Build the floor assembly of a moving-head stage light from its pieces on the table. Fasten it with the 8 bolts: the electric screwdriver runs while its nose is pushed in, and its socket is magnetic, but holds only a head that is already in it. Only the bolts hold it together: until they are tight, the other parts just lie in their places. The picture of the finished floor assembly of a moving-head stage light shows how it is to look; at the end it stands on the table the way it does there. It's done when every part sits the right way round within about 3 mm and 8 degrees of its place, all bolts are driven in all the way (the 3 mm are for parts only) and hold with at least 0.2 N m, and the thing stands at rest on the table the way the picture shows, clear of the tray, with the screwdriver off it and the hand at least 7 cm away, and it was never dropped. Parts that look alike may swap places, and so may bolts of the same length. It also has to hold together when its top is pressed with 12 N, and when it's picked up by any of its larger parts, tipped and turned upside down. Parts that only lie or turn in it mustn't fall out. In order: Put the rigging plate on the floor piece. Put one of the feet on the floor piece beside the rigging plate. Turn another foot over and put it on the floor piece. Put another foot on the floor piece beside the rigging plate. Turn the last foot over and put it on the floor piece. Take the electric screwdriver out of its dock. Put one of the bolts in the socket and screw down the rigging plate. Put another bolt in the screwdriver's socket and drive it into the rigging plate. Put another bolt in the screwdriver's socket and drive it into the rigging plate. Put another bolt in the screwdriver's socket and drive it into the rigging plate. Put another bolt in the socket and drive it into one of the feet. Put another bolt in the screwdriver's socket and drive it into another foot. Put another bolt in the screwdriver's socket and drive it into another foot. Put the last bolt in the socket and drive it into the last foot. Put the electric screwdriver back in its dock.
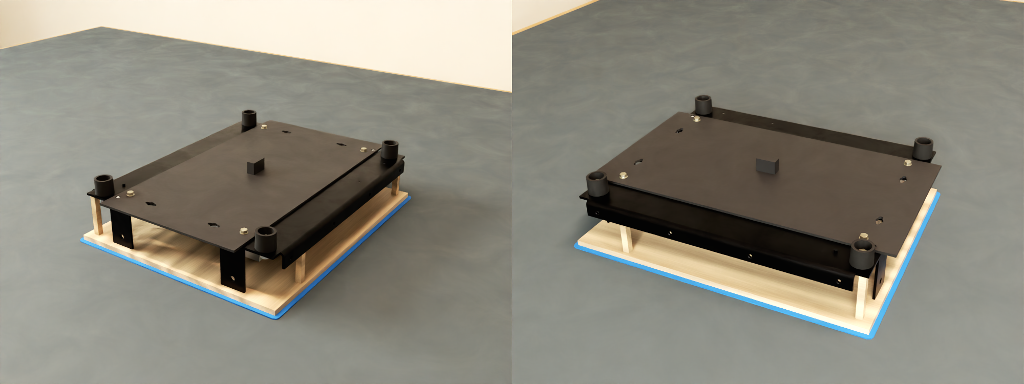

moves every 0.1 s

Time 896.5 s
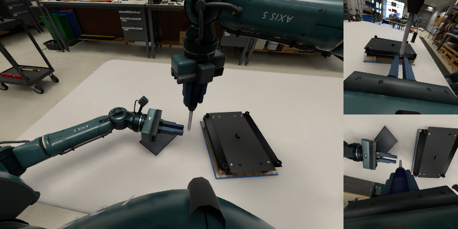C545 R514563325501600500594499533029e581516294 L509595325598515488488500401012e394581288 E510545

hold
L501501500
L504502500
R500500500 L508502500
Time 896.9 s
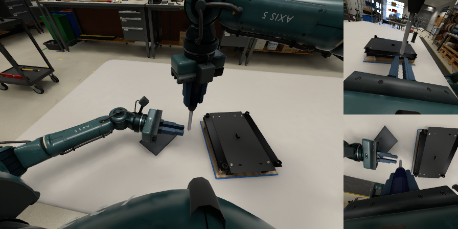C545 R514563325501600500594499533029e581516294 L510595325598515488488500401012e395582288 E510545

L509502499
L508503499
L508503499
L507503500
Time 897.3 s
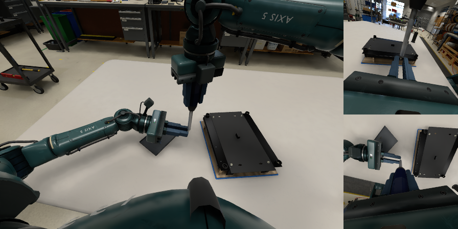C545 R514563325501600500594499533029e581517294 L514597325598515488487500401012e397583289 E510545

hold
hold
L500500500
hold
hold
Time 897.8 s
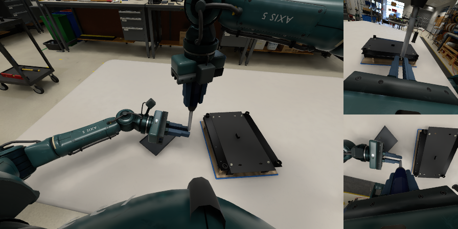C545 R514563325501600500594499533029e581517294 L515597325598515488488500401012e398584289 E510545

hold
hold
hold
hold
